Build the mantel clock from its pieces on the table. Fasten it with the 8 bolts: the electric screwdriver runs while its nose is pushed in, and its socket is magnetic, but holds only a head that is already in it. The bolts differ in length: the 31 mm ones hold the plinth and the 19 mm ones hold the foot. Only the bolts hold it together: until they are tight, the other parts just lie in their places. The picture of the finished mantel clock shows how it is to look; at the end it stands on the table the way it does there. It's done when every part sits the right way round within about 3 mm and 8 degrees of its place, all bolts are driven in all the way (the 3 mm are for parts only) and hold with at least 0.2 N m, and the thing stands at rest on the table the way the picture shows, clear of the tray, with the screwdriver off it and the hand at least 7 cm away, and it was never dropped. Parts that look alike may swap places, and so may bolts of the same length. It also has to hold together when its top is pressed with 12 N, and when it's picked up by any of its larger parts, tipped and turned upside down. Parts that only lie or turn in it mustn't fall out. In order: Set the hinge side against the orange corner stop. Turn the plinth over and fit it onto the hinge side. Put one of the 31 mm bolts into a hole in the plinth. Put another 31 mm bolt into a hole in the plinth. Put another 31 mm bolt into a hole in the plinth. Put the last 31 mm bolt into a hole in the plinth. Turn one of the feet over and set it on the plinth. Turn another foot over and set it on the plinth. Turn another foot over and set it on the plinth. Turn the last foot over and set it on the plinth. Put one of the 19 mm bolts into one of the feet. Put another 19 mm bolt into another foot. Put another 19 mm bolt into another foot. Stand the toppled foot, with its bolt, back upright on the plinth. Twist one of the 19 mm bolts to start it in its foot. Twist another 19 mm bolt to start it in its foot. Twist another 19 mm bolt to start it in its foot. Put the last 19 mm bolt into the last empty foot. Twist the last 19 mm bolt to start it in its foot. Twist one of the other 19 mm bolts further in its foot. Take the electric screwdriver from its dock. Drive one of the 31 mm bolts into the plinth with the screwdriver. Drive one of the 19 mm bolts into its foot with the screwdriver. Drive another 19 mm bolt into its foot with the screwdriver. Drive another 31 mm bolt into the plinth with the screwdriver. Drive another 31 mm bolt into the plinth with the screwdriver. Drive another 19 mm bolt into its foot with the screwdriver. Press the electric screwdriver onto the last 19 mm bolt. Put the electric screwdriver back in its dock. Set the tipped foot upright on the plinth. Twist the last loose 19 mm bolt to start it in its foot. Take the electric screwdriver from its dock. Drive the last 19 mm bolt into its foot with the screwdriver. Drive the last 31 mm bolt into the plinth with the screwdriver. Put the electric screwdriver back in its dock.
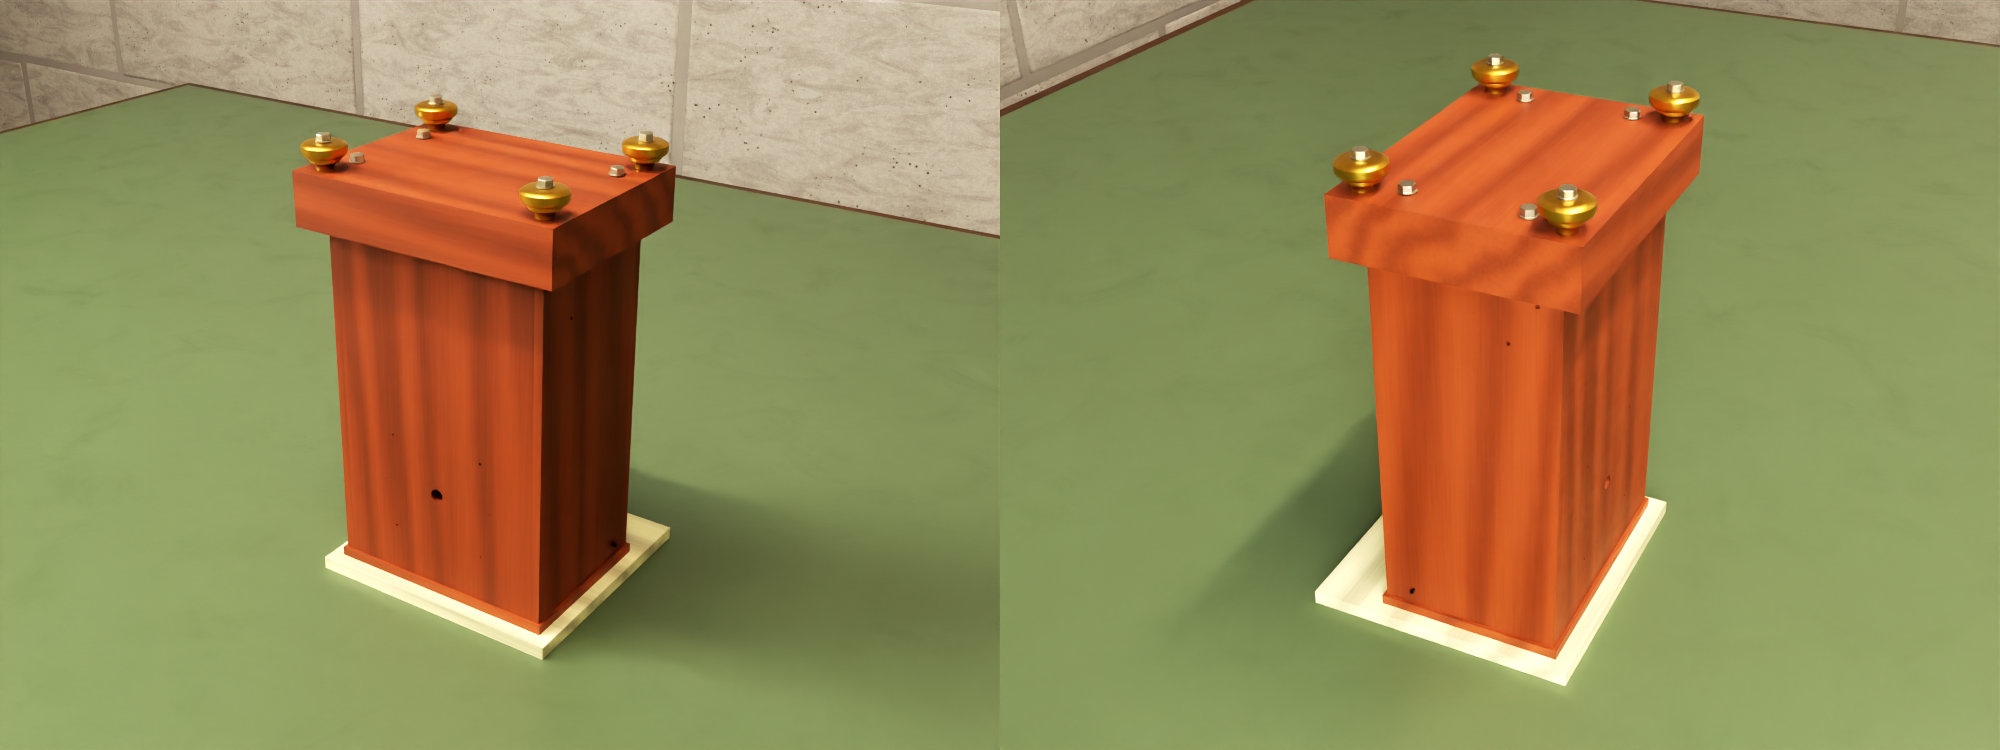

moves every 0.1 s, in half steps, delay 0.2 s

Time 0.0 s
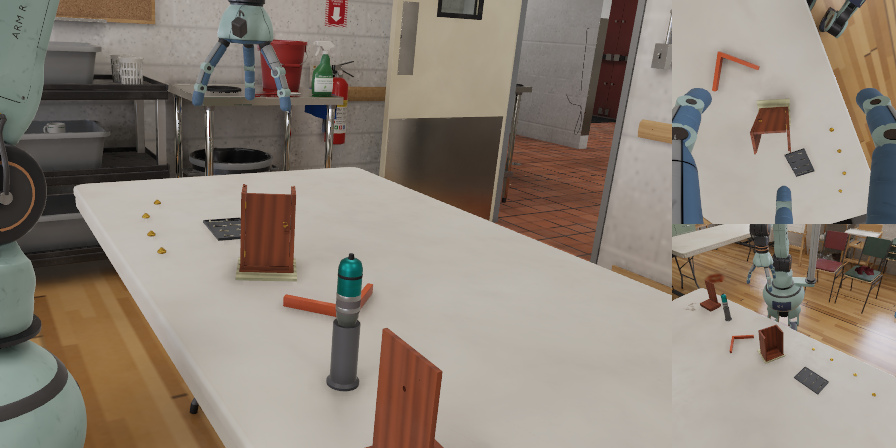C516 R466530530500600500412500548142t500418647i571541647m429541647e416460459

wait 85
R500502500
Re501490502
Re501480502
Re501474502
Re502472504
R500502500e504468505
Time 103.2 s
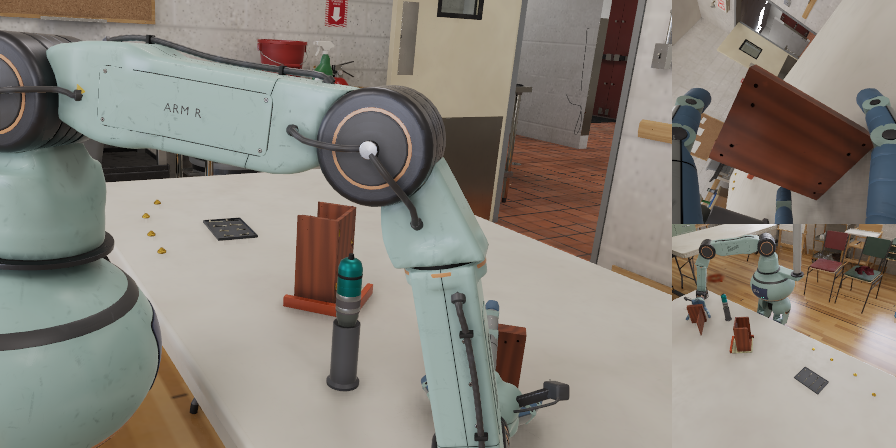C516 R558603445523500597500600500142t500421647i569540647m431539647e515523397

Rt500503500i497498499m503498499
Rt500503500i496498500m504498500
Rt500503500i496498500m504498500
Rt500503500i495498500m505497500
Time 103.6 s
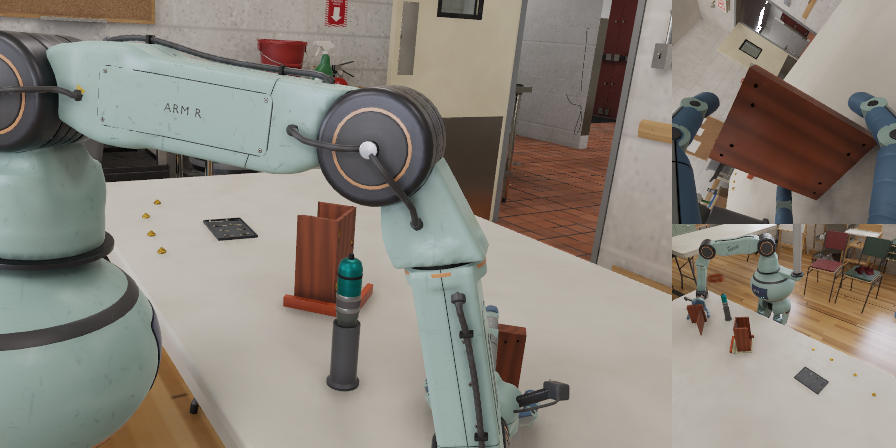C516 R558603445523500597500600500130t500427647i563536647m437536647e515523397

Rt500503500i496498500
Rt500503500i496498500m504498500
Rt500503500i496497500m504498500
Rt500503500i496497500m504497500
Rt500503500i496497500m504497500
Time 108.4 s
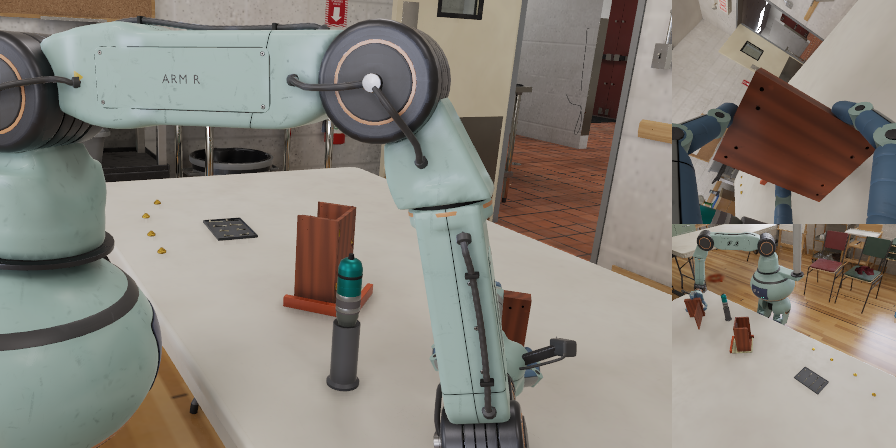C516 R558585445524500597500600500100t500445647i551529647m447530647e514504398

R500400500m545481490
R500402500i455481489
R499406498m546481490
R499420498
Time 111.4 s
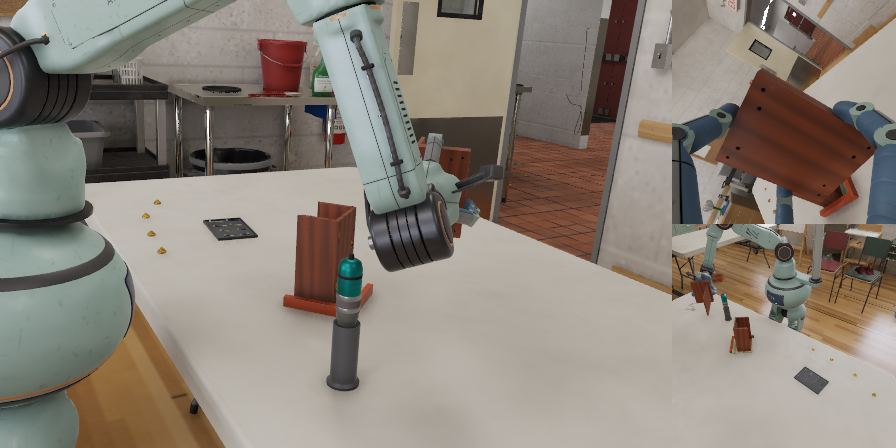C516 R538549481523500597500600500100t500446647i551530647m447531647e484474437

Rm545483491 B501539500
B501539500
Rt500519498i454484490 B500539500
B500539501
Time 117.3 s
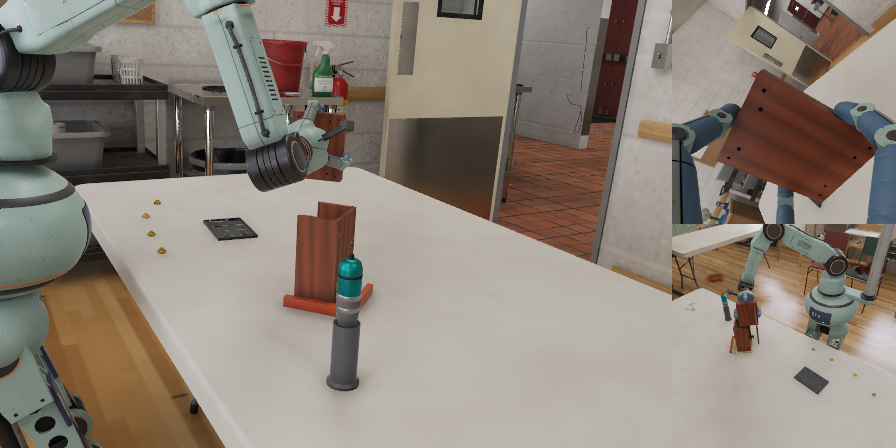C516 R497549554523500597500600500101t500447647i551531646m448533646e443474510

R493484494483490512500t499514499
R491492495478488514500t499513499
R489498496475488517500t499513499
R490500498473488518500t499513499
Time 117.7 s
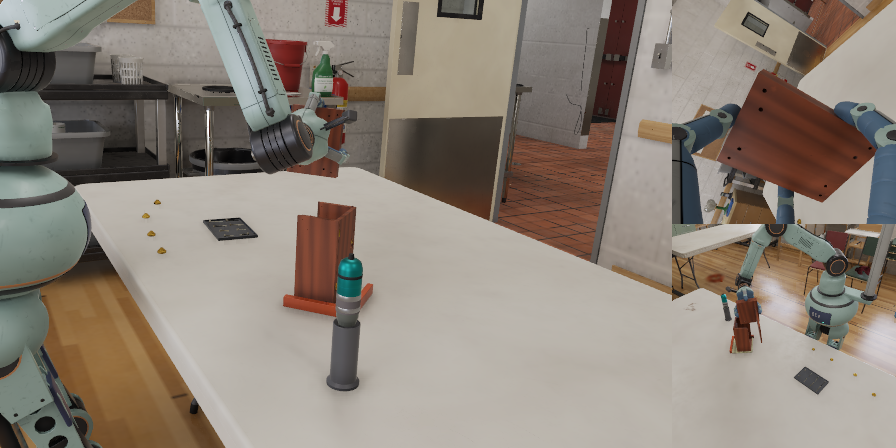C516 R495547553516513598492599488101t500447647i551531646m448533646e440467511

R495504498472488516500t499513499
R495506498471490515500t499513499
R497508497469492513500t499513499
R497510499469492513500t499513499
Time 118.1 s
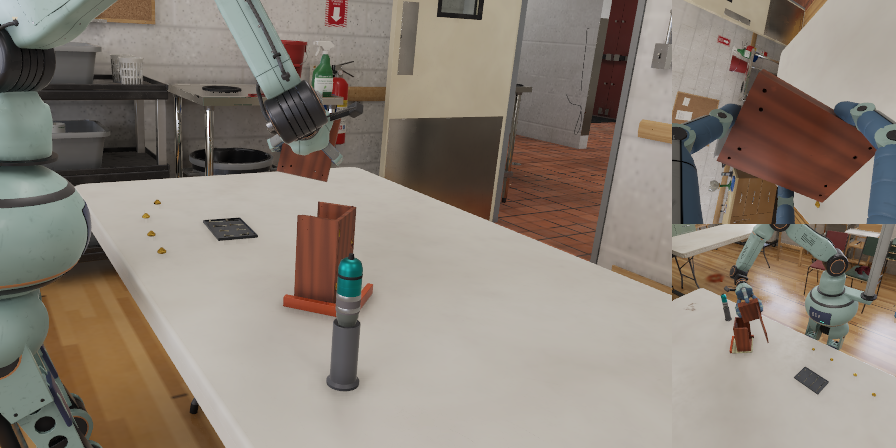C516 R493548553504535594482592467101t500447647i551531646m448533646e436462514

R498510501468494512500t499513499
R498510501465494511500t499513499
R498510501465496511500t499513499
R498510501467498510500t499513499
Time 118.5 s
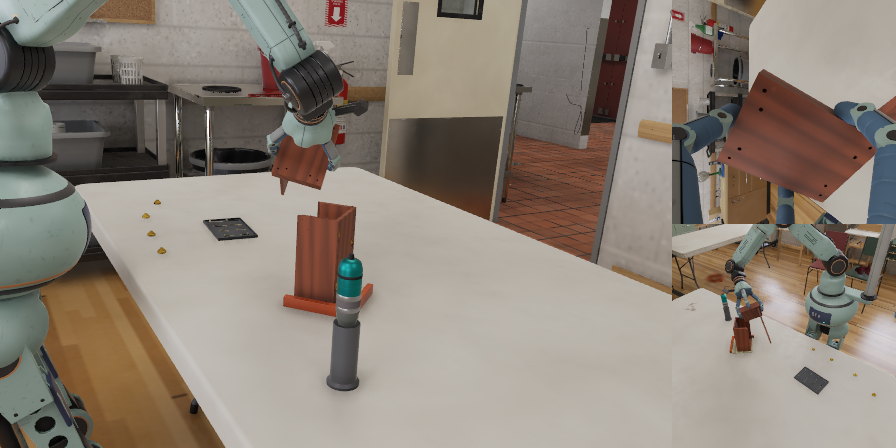C516 R493551552495557582476579444100t500447647i551531646m448533646e434457519

R498510501466498508500t499513499
R498512501464498507500t499513499
R498512501466500506500t499513499
R499512503465500504500t499513499
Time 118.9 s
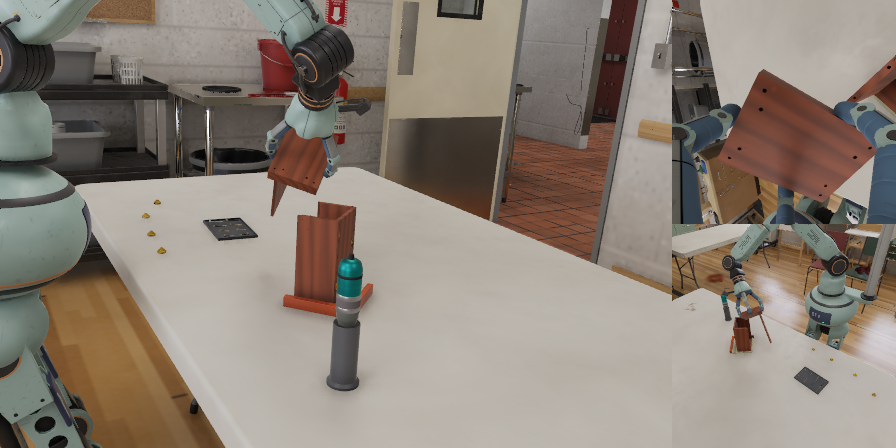C516 R492555552489575565472560425100t500447647i551531646m448533647e431454525

R497514503464502502500t499513499
R497512503463502501500t499513499
R496514502464502498500t499513499
R496516502465502495500t499513499
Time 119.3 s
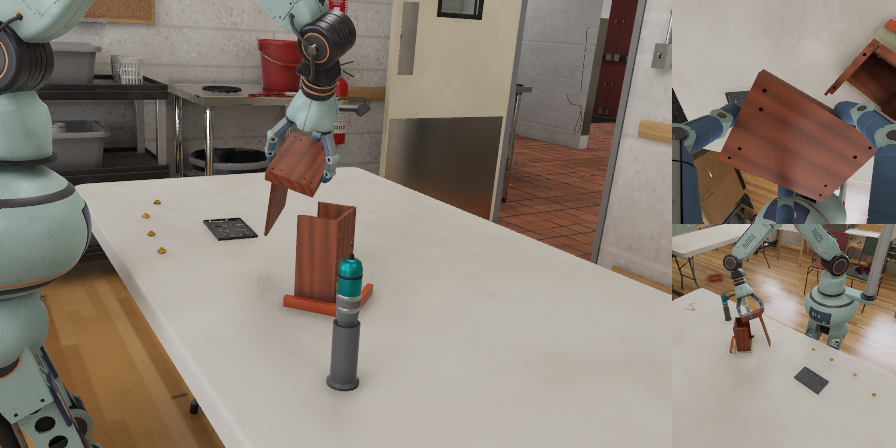C516 R491559552488590543469537412100t500447647i551531646m448533647e429451531

R494516501465502495500t499513499
R494516501466504493500t499513499
R496514502467504490500t499513499
R498516501472502490500t499513499
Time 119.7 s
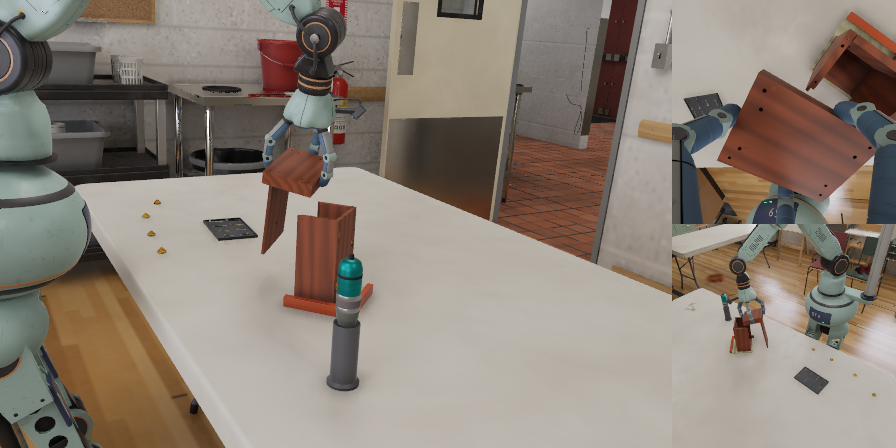C516 R491563551492598518468515406100t500447647i551531646m448533647e426449538

R506520499479500492500t499513499
R516520497486500493500t499513499
R524518494t499513499
R524514494497500499500t499513499
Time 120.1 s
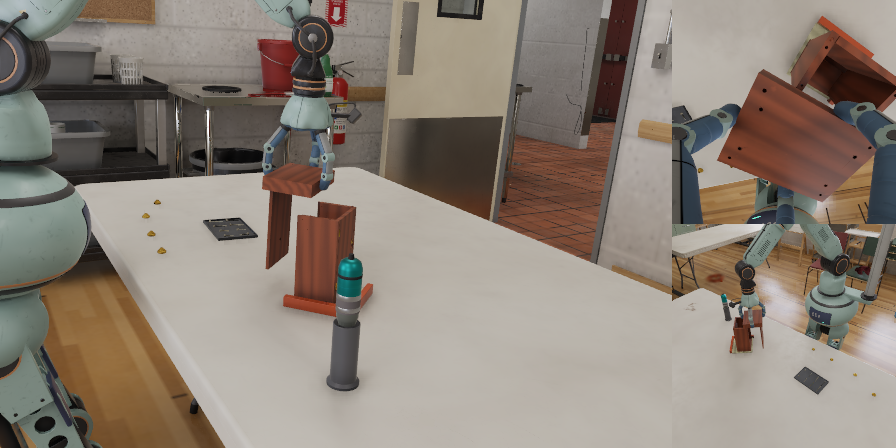C516 R492567551499600502468501405100t500447647i551531646m448533647e426449543

R511508495t499513499
Rt499513499
Rt499513499
R500498500t499513499
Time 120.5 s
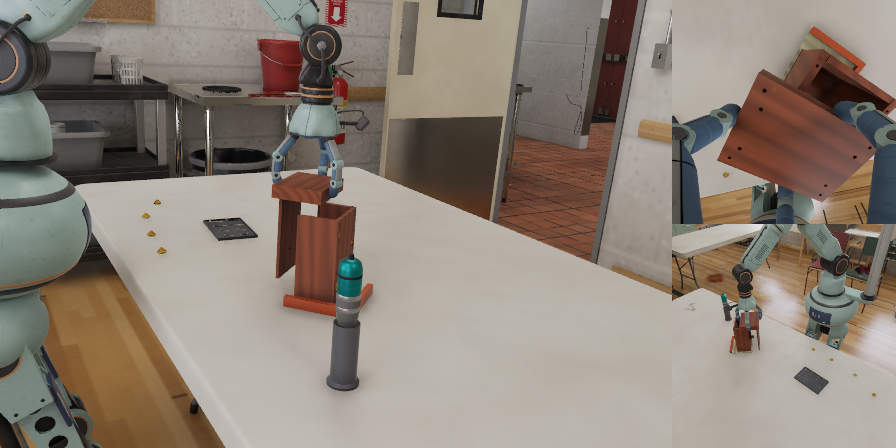C516 R495570550499600501468500405100t500447647i551531646m448533647e429451543

Rt499513499
Rt499513499
Rt499513499
Rt499513499
Rt499513499
Rt499513499
Rt499513499
Rt499513499
Rt499513499
Rt499513499
Rt499513499
Rt499513499
Rt499513499
Rt499513499
Rt499513499
Rt499513499
Rt499513499
Rt499513499
Rt499513499
Rt499513499
Rt499513499m548486490
Rt499513499
Rt499513499
Rt499513499
Rt499513499
R506500493500498500500t499513499
R515502480499494498500t499513499
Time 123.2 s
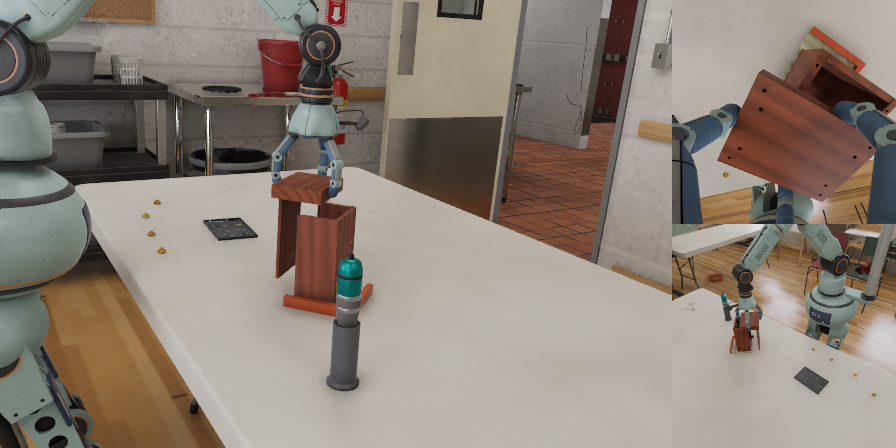C516 R495569550499600501468500405100t500447647i551531646m448533647e429451543

R521502469500492500500t499513499
R524500466500490500500t499513499
R522500471500492500500t499513499
R516500482499496498500t499513499
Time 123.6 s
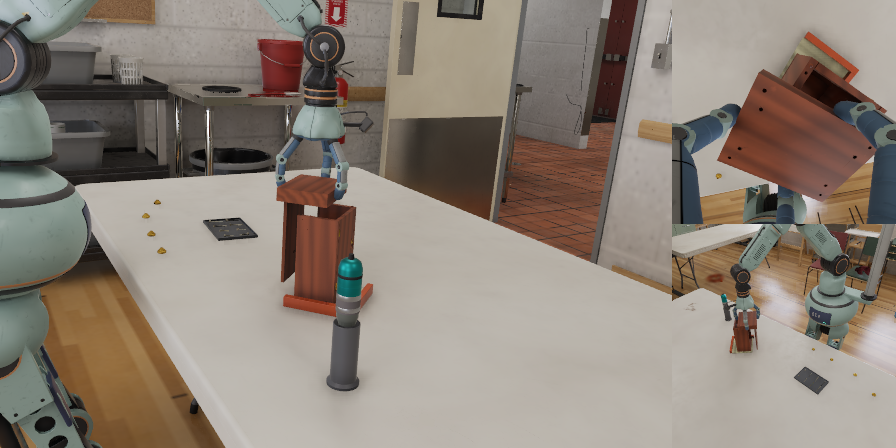C516 R499570545500600501472501404100t500447647i551531646m448533647e431454540

R512502488t499513499
R512500493500498500500t499513499
R512498497t499513499
R510498498t499513499
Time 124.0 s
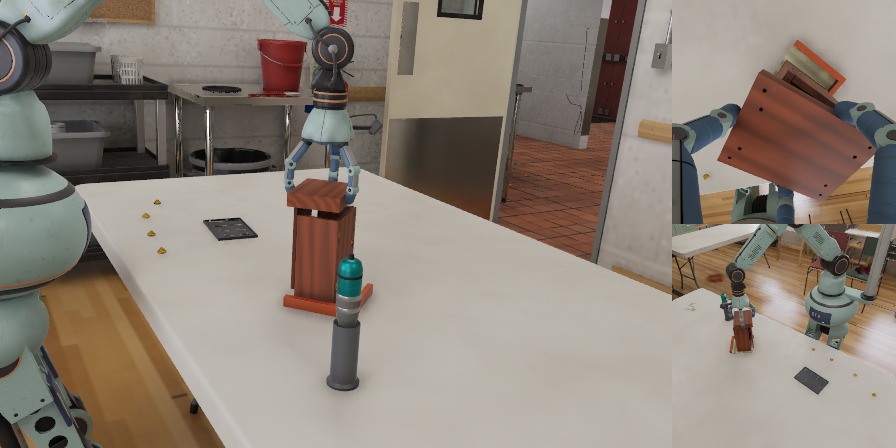C516 R502570541500600501476501403100t500447647i551531646m448533647e433455538

R508498499t499513499
Rt499513499
R501500497t499513499
R498500494t499513499
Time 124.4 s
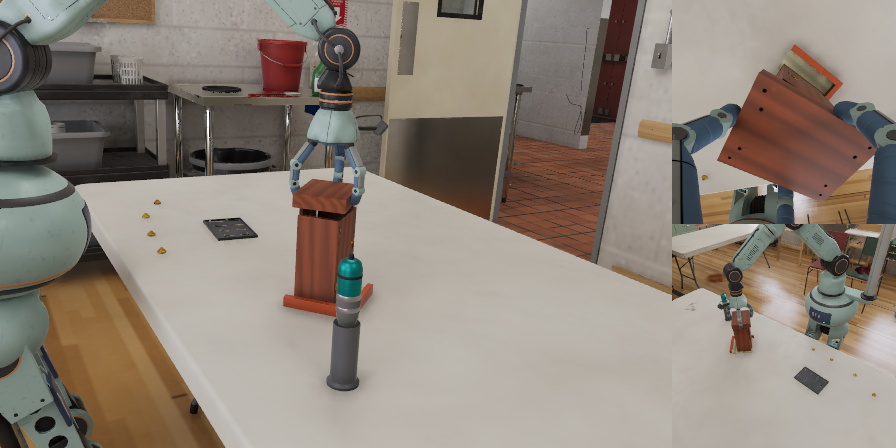C516 R504570541500600501476501403100t500447647i551531647m448533647e434456538

R498500494t499513499
R499500494t499513499
R498500494t499513499
Rt499513499
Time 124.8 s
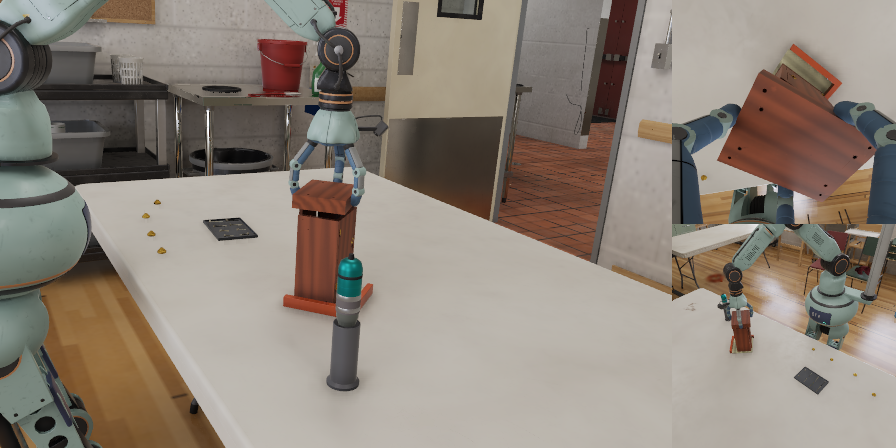C516 R504570540500600501476501403100t500447647i551531647m448532647e434456538

R501500497500502500500t499513499
R505500496500508500500t499513499
R508500492498512501500t499513499m549487490
R508502492498512501500t499513499
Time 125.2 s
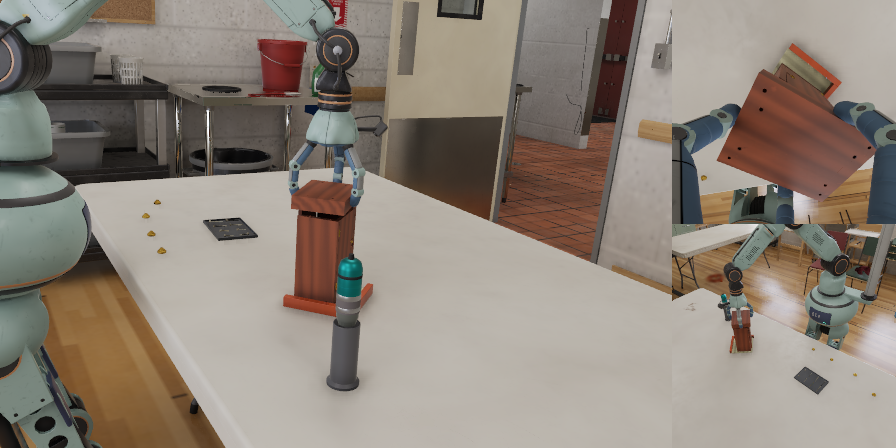C516 R504571539500600502474502403100t500447647i551531647m448532647e434456537

R507502495499508498500t499513499
R506500498t499513499
R504500498t499513499
R502504499t499513499
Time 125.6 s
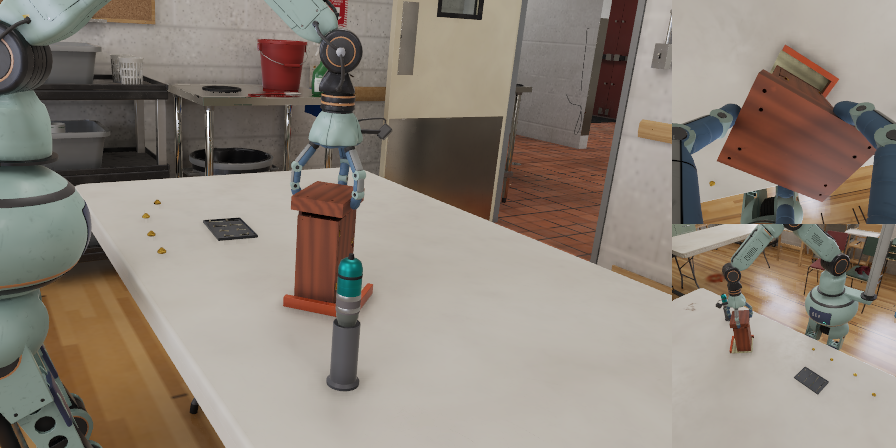C516 R505571538500600501466501406100t500447647i551530647m448533647e435457537

R502508499t499513499
R502510499t499513499
R502510499t499513499
R500508500t499513499
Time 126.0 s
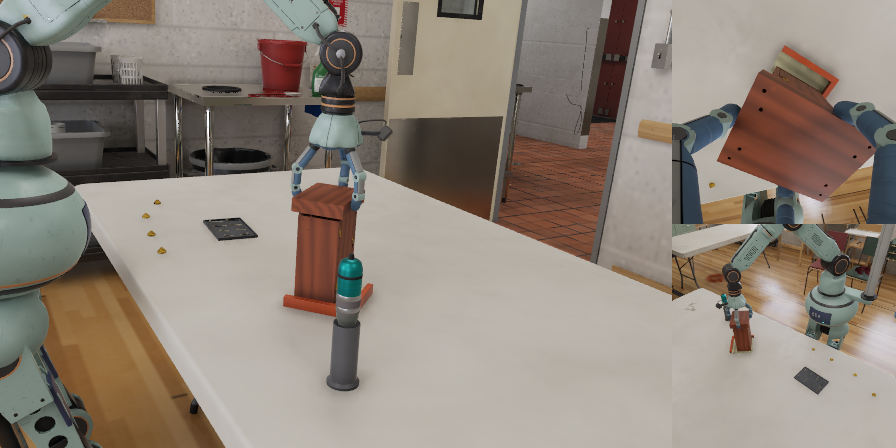C516 R505572538500600501467501406100t500447647i551530647m448533647e436458537

R501506502t499513499
R501506502t499513499
Rt499513499
Rt499513499
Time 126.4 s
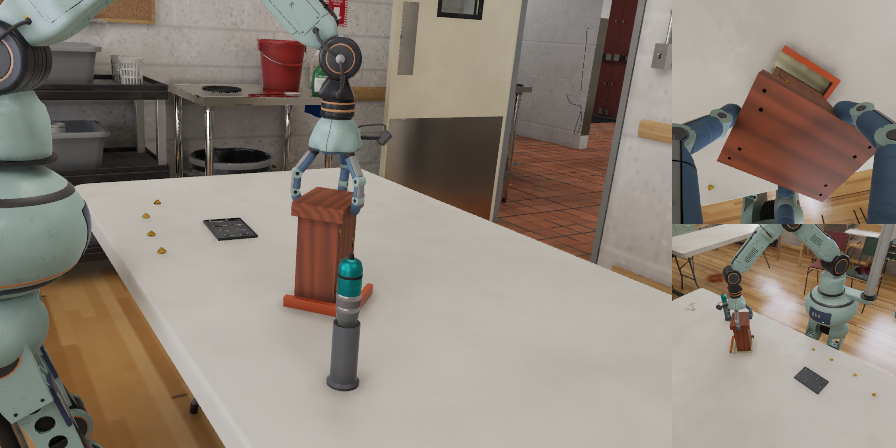C516 R505574538500600501467501406100t500447647i551530647m448533646e436459537

Rt499513499
R500504500t499513499
Rt499513499
Rt499513499
Rt499513499
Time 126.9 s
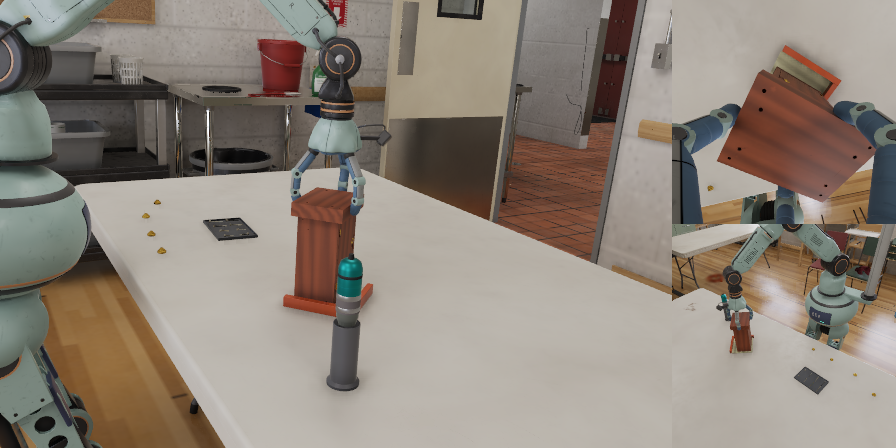C516 R505574539500600501467501406100t500447647i551530646m448533647e436458537

Rt499513499
Rt499513499
Rt499513499
Rt499513499
Rt499513499
Rt499513499
Rt499513499
Rt499513499
Rt499513499
Rt499513499
Rt499513499
Rt499513499
Rt499513499
Rt499513499i452485489
Rt499513499
Rt499513499
Rt499513499
Rt499513499
Rt499513499
Rt499513499
Rt499513499
Rt499513499
Rt499513499
Rt499513499
Rt499513499
Rt499513499
Rt499513499
Rt499513499
Rt499513499
Rt499513499
Rt499513499
R499504498t499510499i460485493m541486494
Rt500504500i485495500m515495500
Rt500498500i503502500m498501500
Rt500496500i504503500m496503500
Rt500495500i506504500m495504500
Ri504503500
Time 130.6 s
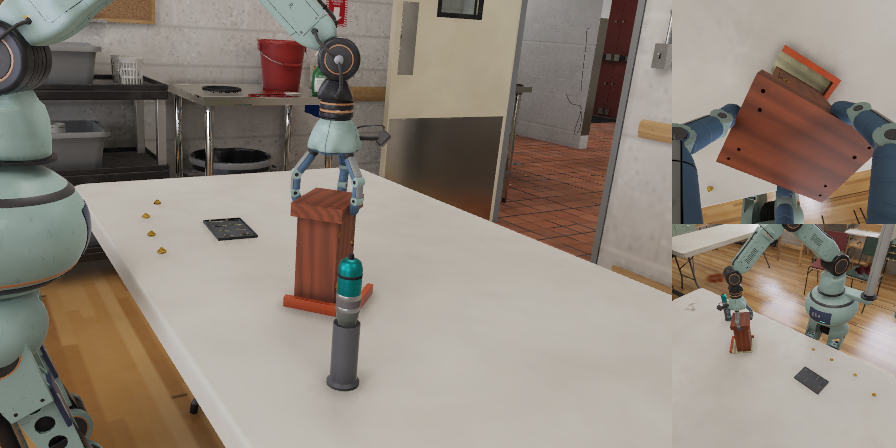C516 R505574538501600501467501406100t500447647i551529647m447531647e436458537

Ri502502500
Rt500496500m501499500
Rt500492500i502501500m499499500
Rt500486500i508504500m494502500
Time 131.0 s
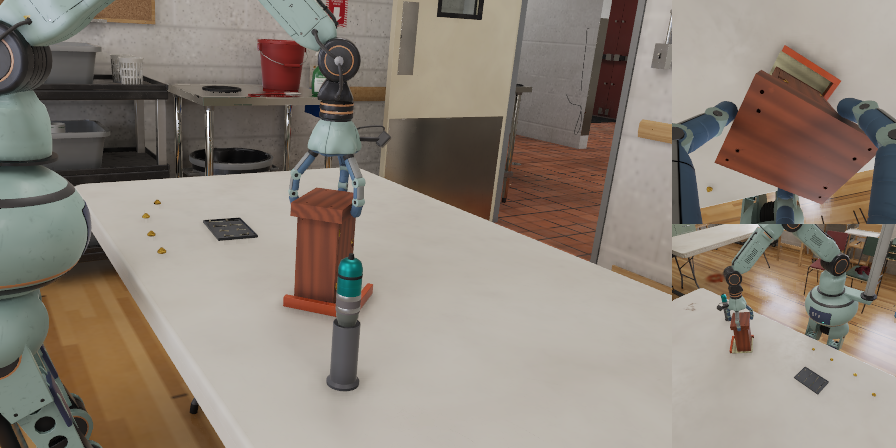C516 R505575538501600501467501406110t500442647i555532647m443535647e436459537

Rt500488499
Rm495502500
hold
hold
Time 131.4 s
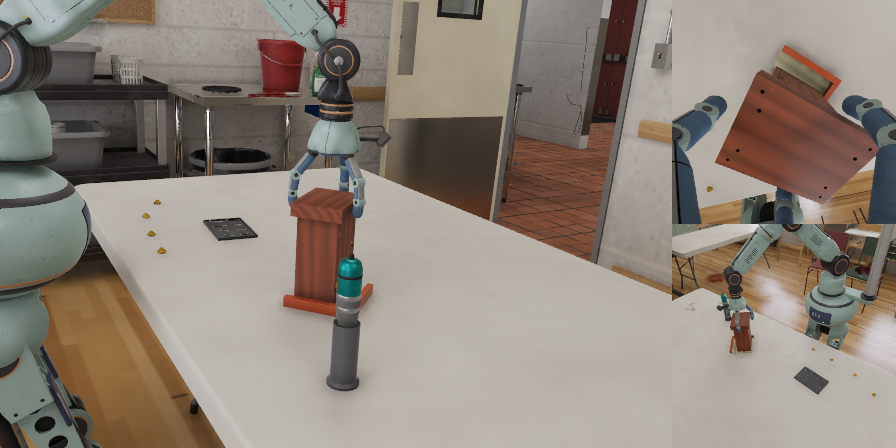C516 R505575538501600501467501406127t500429647i562536647m438536647e436459537

hold
hold
Rt500496500i504502500m496502500
Rt500495500i505503500m495503500
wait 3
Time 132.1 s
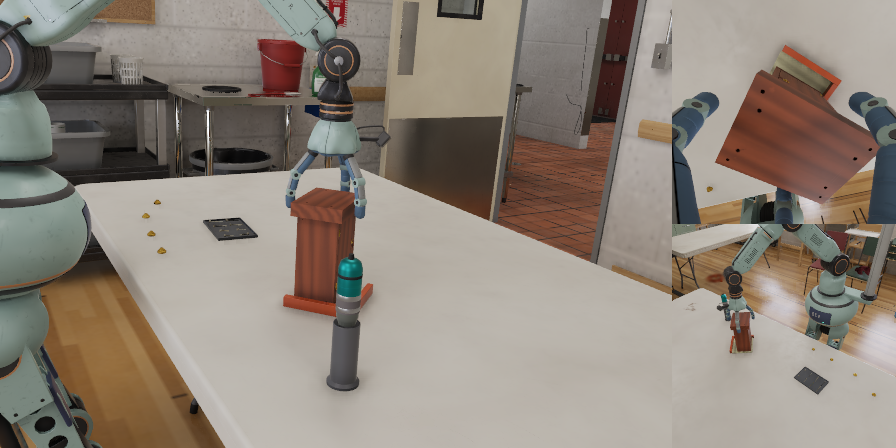C516 R505575538501600501467501406140t500423646i568539647m433539647e436459537

hold
R500498500
R500484500
R502466499
R502454499
R500452500
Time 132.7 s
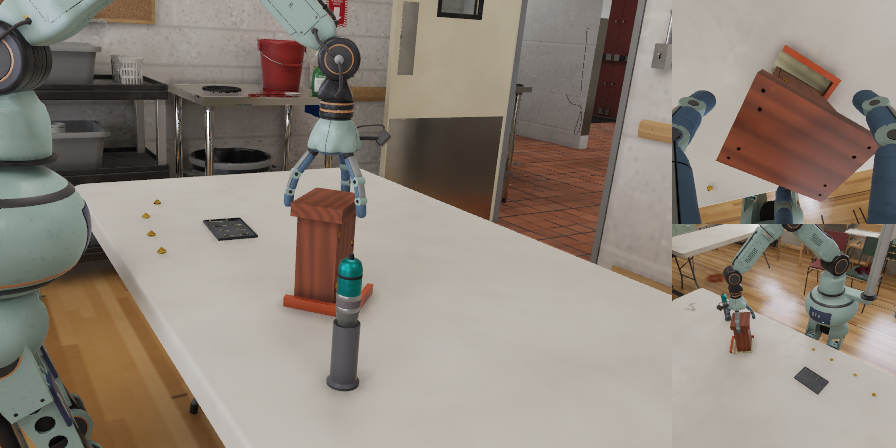C516 R505572538501600501467501406140t500422646i568539647m432539647e434457537

R500468500
hold
R501500502
hold
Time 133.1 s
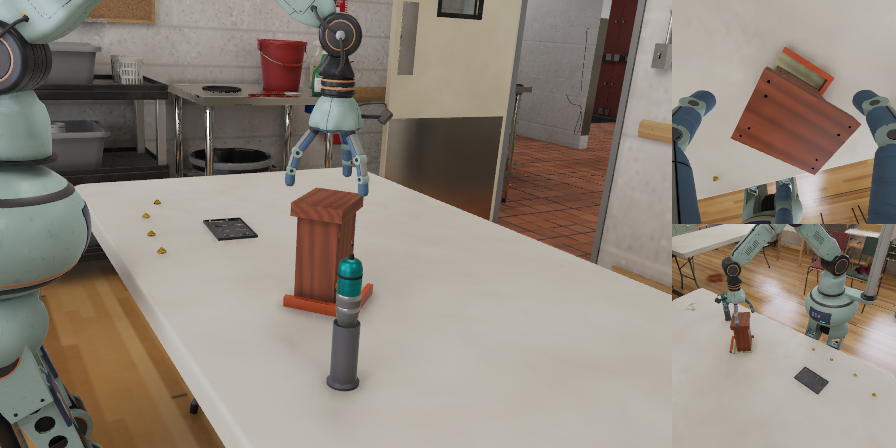C516 R505564538501600501467501406140t500422646i568539647m432539647e432454537

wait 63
Rt500499500
Rt500498500i501501500m498501500
Rt500497500i503501500m497501500
Rt500497500i503502500m497502500
Ri502501500
hold
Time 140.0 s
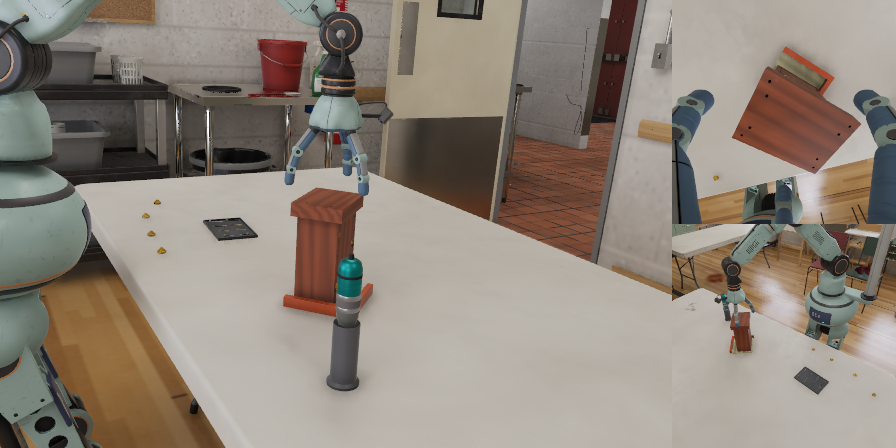C516 R505564539501600501467501406142t500418646i571541647m429541647e432454537

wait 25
R497496503501498502500t500503501i498499501m502498501
R491484510501496502500t500508502i491495503m509494503
R481480528500490500500t500515504i481489506m519489506
R465488550497482499500t500525504i467481505m533481505
R451498569498474501500t500523503i469482503m531483503
